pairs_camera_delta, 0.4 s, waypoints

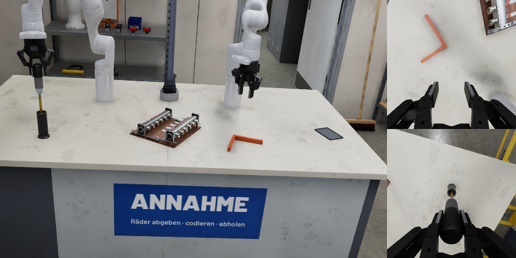R -603 -228 1617, -7 90 43, -96 7 -29, 31. L 227 -163 1818, -7 90 42, -68 -35 65, 50. Camera 1566, 7 -90 -42

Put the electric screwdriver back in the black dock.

R: position x=-4 y=+52 z=+26 rotation rx=-0.1 ry=+0.0 rz=+0.0 grip=-31 | L: position x=+0 y=+0 z=+0 rotation rx=-0.2 ry=+0.0 rz=+0.4
